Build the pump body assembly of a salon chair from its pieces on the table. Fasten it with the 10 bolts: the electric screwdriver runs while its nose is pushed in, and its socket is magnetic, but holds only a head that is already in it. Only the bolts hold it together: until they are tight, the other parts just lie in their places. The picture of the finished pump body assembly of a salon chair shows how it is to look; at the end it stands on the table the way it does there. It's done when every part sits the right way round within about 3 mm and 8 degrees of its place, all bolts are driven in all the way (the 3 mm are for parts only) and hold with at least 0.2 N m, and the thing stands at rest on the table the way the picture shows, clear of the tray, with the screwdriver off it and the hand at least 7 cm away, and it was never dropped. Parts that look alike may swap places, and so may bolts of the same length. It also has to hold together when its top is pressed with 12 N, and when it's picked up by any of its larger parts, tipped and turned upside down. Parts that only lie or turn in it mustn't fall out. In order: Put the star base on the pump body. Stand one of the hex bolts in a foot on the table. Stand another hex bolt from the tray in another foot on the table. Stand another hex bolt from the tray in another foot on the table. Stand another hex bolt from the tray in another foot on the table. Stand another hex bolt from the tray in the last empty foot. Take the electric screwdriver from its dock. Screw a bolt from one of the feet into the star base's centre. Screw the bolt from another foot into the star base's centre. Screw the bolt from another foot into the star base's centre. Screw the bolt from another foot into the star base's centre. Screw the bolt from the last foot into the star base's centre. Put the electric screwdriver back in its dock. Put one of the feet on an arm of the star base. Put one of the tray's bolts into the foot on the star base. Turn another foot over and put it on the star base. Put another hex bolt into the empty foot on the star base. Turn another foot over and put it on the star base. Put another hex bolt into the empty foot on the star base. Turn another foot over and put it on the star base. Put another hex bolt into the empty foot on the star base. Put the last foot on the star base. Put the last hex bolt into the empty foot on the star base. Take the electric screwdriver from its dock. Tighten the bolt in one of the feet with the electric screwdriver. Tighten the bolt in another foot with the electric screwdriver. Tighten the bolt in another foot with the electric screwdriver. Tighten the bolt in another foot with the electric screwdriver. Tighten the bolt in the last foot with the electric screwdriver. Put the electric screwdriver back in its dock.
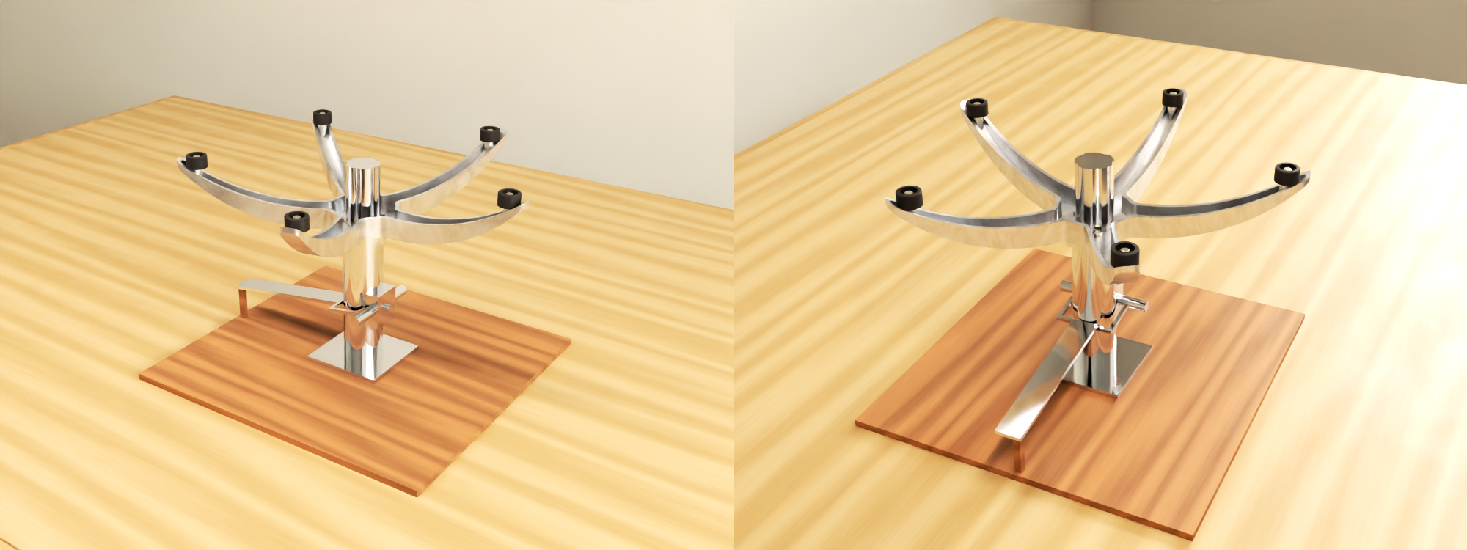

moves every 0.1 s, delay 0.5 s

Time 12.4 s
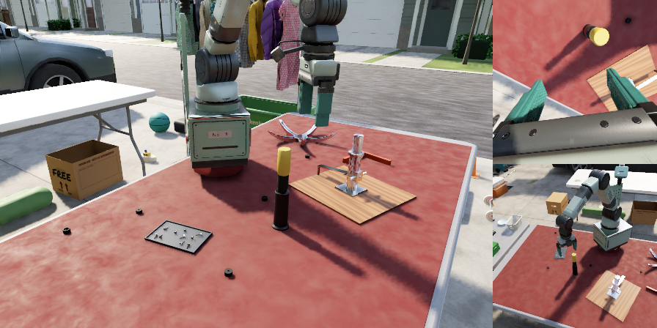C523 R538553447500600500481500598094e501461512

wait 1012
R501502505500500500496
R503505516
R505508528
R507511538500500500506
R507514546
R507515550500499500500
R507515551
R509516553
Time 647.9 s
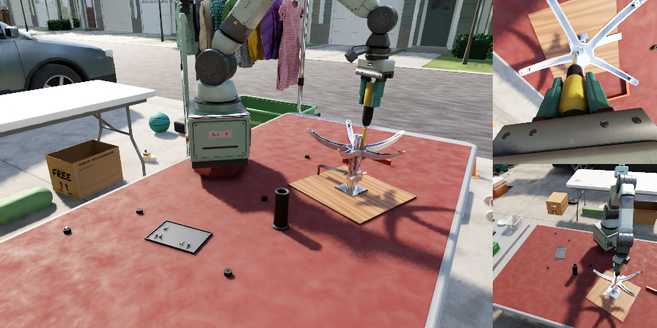C523 R591560509499600501448499586034e526464540

hold
R500506500
hold
hold
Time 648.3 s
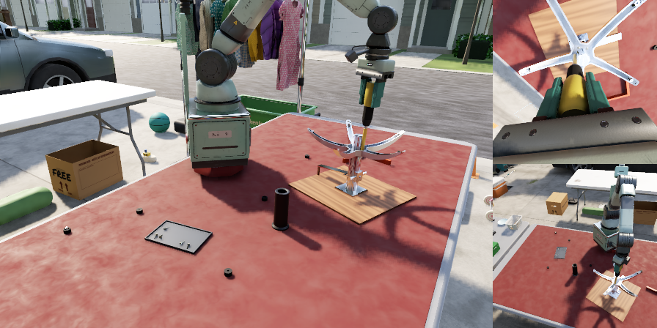C523 R591560509499600501448499586034e526464541

R499505501
hold
hold
R500505500
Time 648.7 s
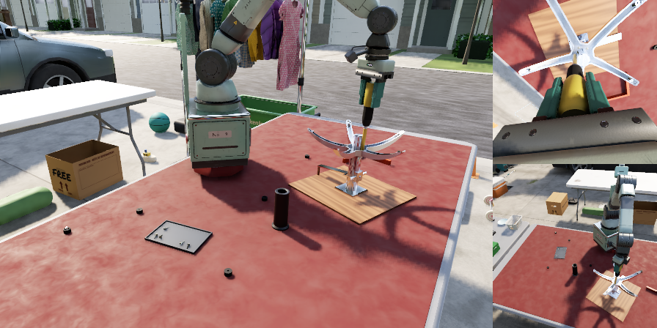C523 R591560509499600501448499586034e526464540

hold
hold
hold
hold
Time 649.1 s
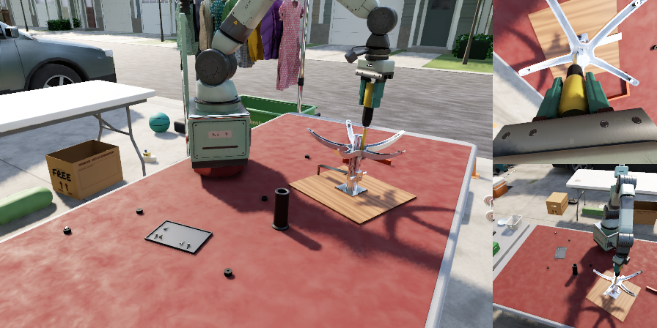C523 R591560509499600500448499585034e526464541

hold
hold
Re497501487
hold
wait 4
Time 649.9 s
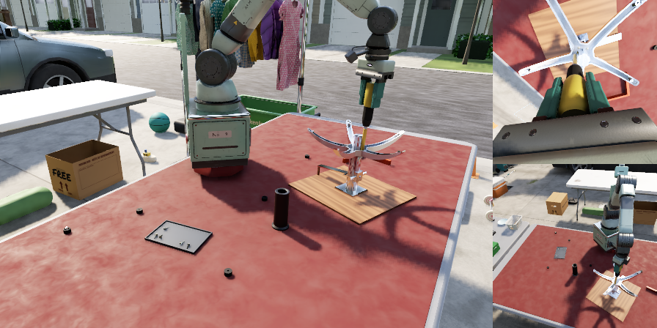C523 R591560509499600501448499586034e526464541

hold
hold
hold
hold
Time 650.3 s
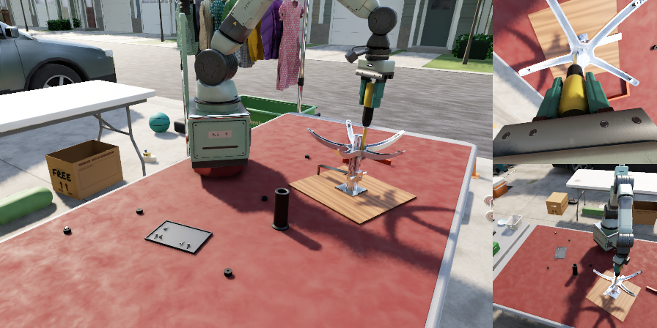C523 R591560509499600501448499586034e525464537

hold
hold
hold
hold
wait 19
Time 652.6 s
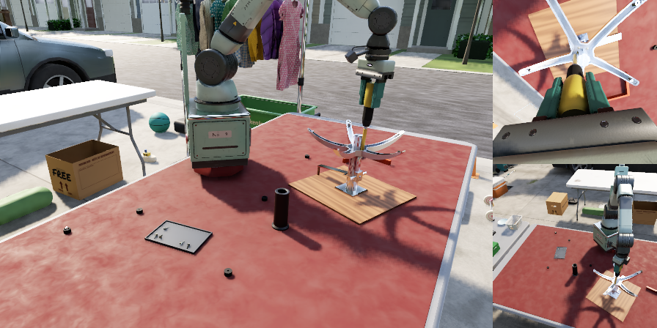C523 R591560509499600501448499586034e525464537

hold
hold
hold
hold
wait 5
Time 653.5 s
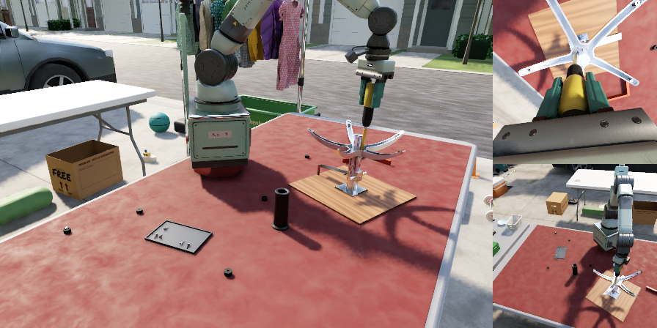C523 R591560509499600501448499586034e525464537

hold
hold
hold
hold
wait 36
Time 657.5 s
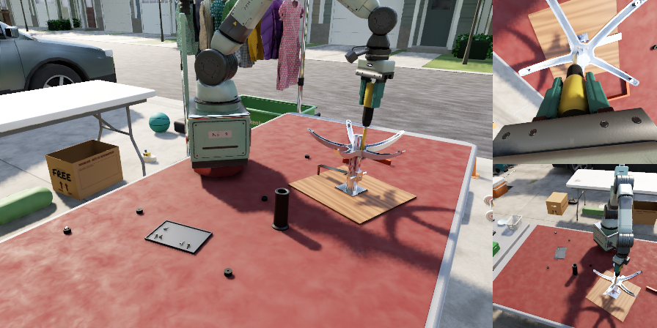C523 R591560509499600501448499586034e525464537

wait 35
R499502501
R499499501
R499495500
R500489500
R501481499
R501474499
R501471499
R498472498
R491477496500501500500
